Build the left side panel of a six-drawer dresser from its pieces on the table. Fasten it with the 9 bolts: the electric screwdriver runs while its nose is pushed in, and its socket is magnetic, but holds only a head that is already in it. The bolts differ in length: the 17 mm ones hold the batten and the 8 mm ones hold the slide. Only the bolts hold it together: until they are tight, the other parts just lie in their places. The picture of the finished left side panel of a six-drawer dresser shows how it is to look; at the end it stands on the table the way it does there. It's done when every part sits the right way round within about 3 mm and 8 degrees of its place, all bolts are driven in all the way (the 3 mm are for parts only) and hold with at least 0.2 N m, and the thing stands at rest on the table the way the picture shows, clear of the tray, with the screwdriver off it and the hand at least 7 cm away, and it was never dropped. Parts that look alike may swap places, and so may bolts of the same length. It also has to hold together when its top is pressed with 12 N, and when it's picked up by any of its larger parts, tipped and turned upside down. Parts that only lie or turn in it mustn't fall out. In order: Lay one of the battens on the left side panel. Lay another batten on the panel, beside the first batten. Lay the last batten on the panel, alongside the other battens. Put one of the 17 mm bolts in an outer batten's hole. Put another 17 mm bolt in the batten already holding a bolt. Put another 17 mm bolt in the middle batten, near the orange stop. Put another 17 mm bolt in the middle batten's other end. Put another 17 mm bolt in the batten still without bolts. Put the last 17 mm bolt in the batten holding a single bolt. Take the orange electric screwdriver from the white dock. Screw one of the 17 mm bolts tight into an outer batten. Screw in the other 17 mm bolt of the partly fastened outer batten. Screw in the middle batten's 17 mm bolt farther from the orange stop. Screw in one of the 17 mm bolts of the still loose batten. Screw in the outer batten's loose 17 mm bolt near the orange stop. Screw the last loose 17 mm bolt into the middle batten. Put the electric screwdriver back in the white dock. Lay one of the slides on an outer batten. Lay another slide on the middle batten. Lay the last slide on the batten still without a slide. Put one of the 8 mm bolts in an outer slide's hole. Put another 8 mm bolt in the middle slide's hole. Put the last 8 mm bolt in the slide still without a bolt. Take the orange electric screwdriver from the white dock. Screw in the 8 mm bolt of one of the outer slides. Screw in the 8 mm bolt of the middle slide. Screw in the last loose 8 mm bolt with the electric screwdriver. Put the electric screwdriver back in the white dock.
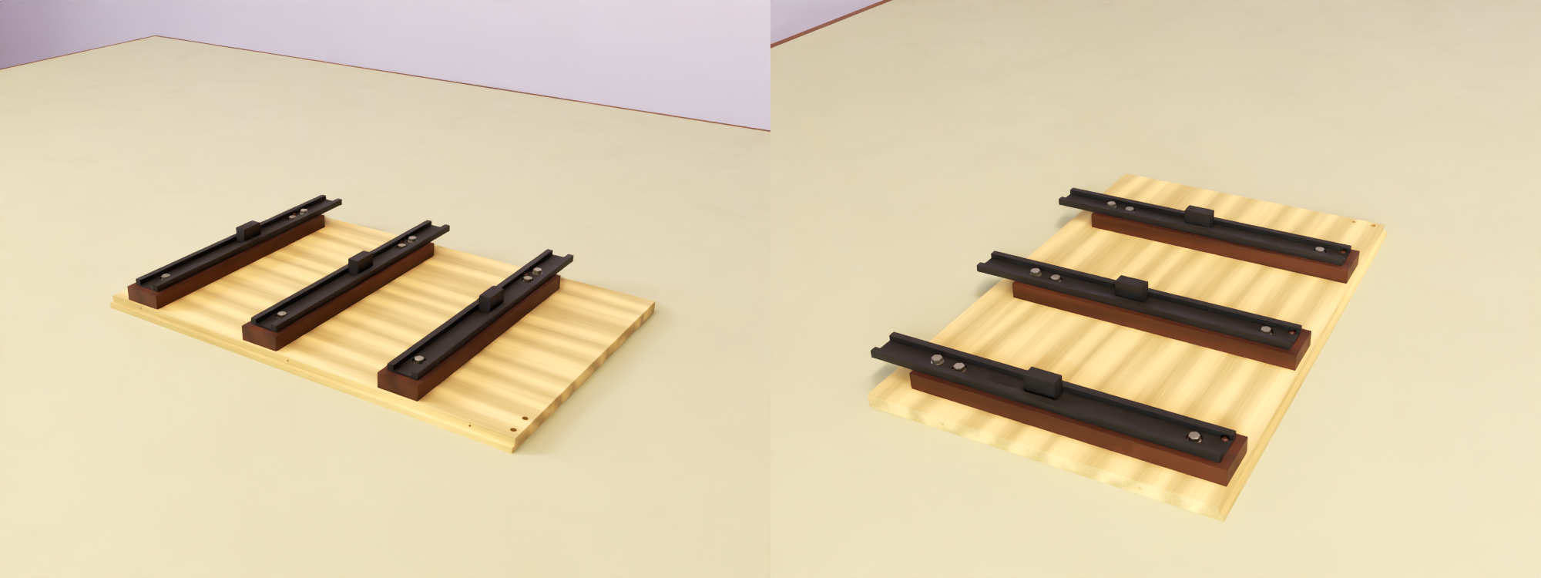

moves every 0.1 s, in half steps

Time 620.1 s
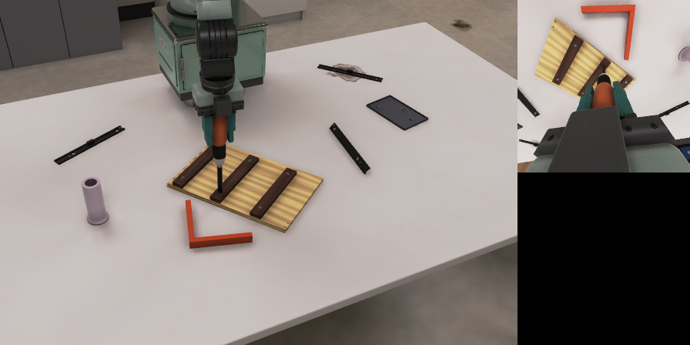C539 R485681498500600501405500468035e475560549

R500508500
hold
R498510501
hold
